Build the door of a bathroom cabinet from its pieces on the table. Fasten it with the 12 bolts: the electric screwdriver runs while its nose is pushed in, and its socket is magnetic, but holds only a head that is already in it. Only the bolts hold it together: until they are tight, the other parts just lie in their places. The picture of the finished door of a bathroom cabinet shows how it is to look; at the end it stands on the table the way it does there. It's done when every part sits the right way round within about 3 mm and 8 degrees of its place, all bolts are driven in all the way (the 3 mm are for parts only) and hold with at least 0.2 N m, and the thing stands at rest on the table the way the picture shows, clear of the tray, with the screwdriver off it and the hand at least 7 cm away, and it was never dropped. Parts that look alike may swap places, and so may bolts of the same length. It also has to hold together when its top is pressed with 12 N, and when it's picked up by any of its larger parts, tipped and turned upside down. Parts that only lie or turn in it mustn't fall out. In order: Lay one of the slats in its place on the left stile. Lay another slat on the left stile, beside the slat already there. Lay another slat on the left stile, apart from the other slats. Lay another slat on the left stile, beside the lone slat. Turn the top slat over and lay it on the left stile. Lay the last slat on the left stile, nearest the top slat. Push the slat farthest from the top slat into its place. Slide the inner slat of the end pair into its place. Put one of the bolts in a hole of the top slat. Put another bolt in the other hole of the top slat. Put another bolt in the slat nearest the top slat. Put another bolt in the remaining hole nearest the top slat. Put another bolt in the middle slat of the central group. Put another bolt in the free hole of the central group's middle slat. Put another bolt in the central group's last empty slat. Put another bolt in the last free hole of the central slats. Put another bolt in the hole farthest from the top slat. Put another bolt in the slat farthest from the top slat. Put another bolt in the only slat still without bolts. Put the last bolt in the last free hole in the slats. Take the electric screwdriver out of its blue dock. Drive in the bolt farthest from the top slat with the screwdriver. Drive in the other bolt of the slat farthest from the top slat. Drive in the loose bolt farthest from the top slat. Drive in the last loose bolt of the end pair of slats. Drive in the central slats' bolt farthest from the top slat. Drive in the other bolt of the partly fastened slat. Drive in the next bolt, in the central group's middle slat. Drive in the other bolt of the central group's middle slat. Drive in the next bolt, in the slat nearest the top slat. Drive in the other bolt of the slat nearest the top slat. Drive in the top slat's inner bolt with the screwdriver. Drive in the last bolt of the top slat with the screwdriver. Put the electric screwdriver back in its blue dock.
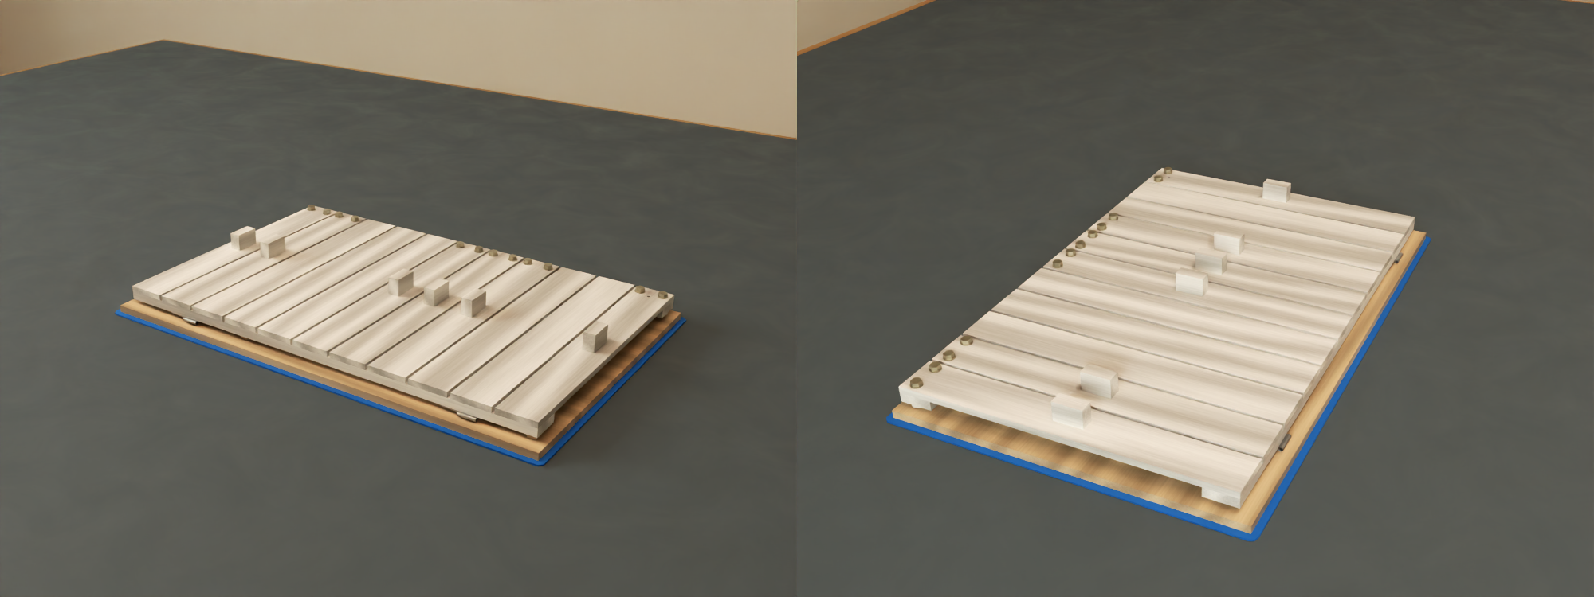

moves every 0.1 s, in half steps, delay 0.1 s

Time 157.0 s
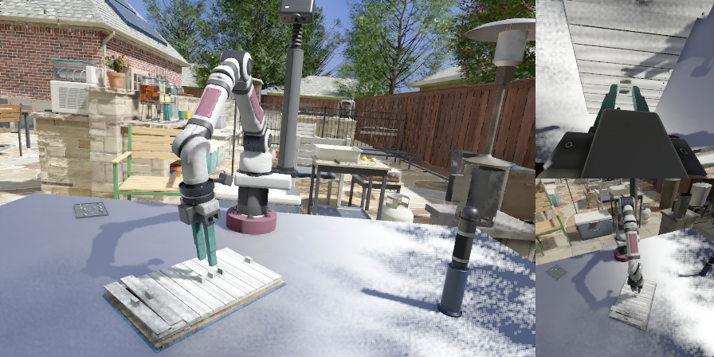C513 R476586413512598513426500567027

R424506425488496512500
R424512425488498512500
R428516429490498511500
R437518438489498509500
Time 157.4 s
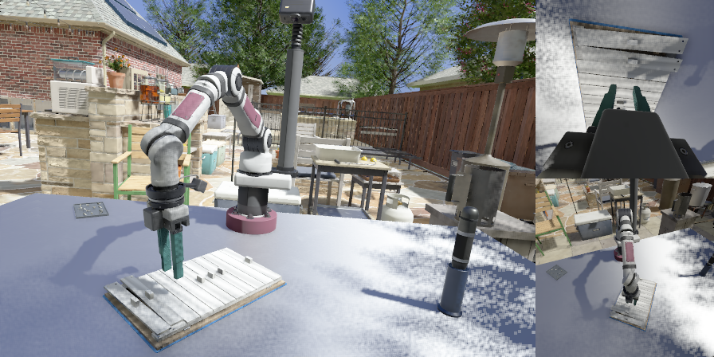C513 R461587398504600507424499566030

R449516451491498509500
R464512464492498506500
R479510477494498505500
hold
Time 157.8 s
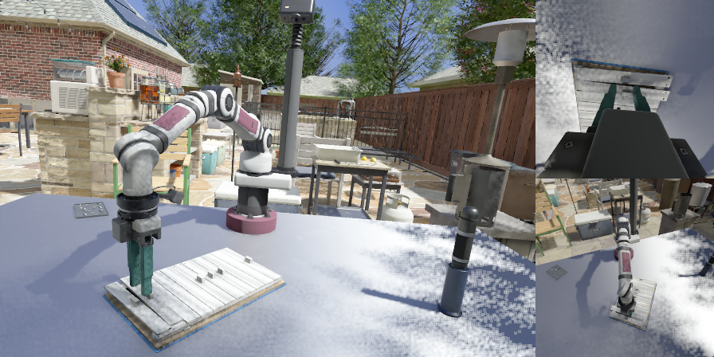C513 R451589388500600502424498565030

R496502495
hold
hold
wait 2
R500502500
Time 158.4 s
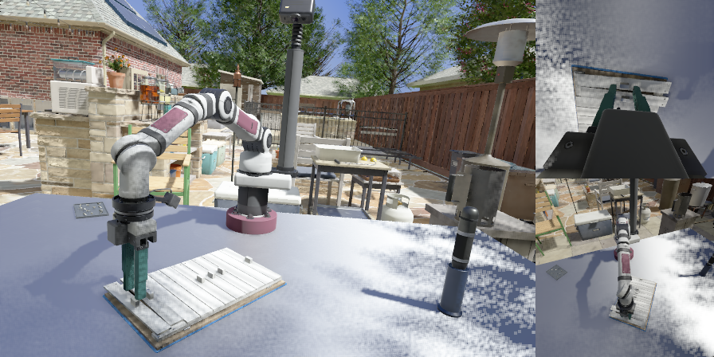C513 R449590387498600500423498564030

R500506500
R500510500
R500514500
R500518500499502498500
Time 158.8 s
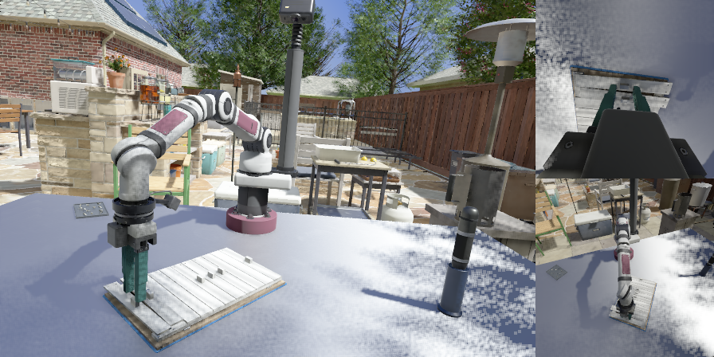C513 R449592387498600500423498564030

R500520500
R500516500
R500510500498500501500
hold
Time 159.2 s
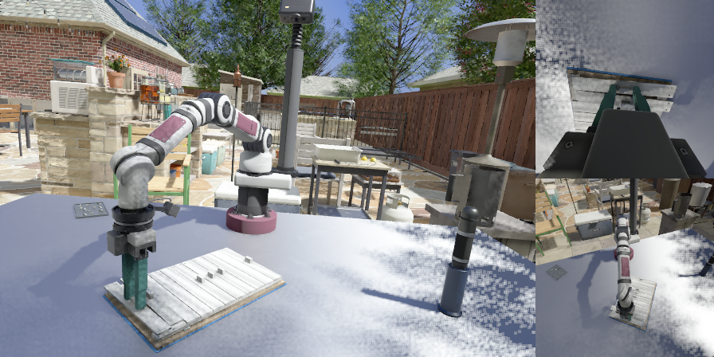C513 R449595387499600500424499565030

hold
R499500498
R499500498500500500470
R500500500
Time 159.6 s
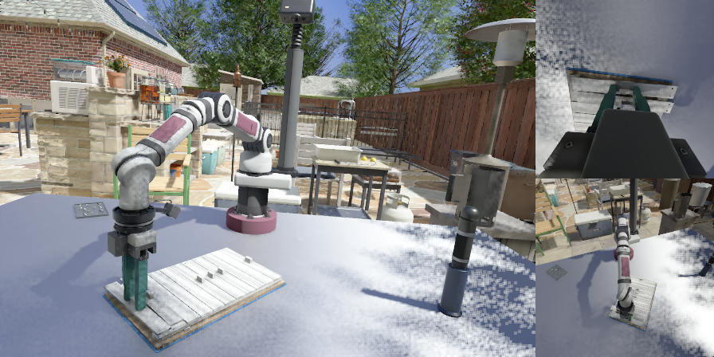C513 R449596387498600499424499565030

hold
hold
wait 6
R500498500
R500496500
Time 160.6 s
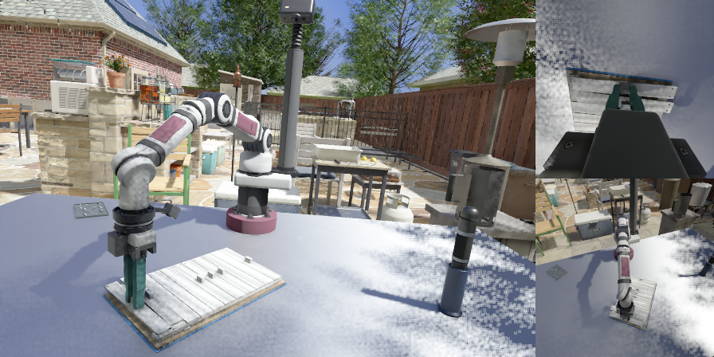C513 R449595387498600499424499565017

R502492499500502500500
R505492498500504500500
R507494497500506500500
R505496498500506500500
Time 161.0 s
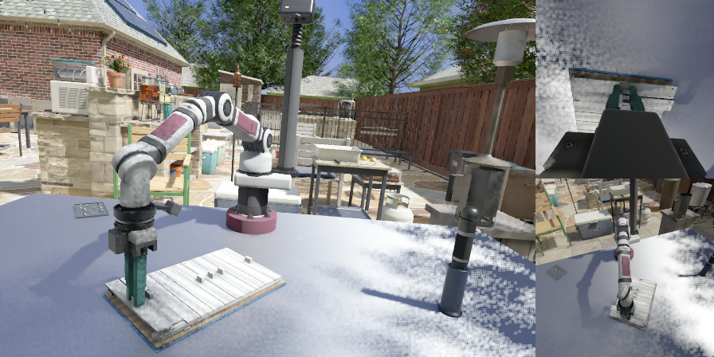C513 R450594386498600499425499566017

R504498498
hold
hold
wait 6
R499504498
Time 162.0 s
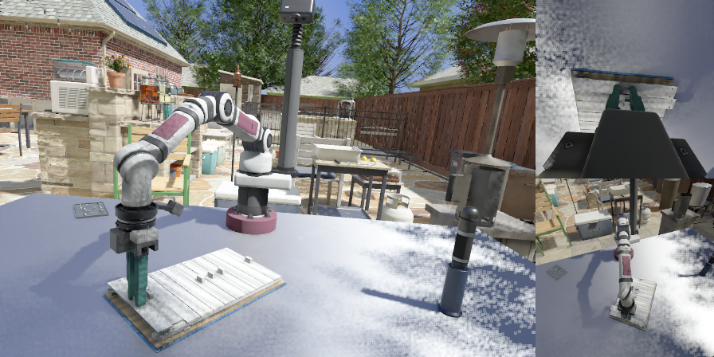C513 R451594386498600499426499568017

R501508497499502498500
R501510497
R501510497
R500508500
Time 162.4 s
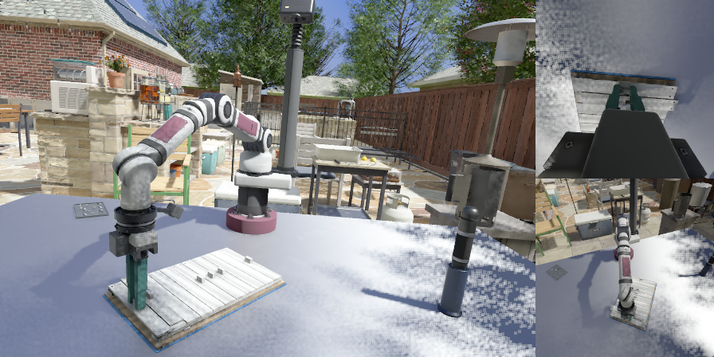C513 R451595386499600499427500568017

R500506500
hold
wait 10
R500504500500500500515
R500502500500500500510
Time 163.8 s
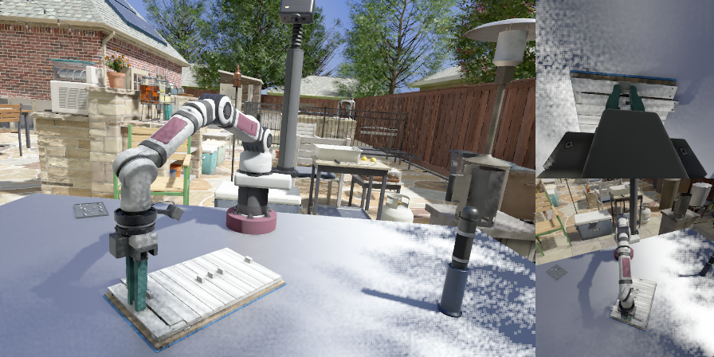C513 R451596386499600499427500568017

hold
R500500500
hold
hold
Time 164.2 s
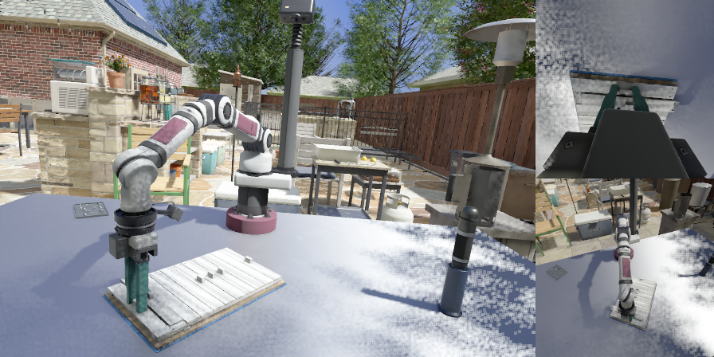C513 R451596386499600499427500568027

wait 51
R500498500
R500494500
R500488500
R501482502
R503480507
